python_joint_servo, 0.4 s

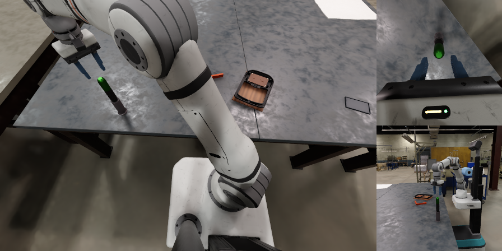R joints -56 33 68 0 78 7, 412 514 269, 0 0 -100, -76 66 0, 50. Torso joints 405. Base. Camera -12 153 658, 48 2 -88, 4 -100 0
arm.servo_j([-0.971, 0.580, 1.191, -0.001, 1.363, 0.115])
arm.gripper.move(0.050)
torso.move(0.405)
base.move(0.000, 0.000, 0.000)

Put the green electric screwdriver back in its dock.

finish()
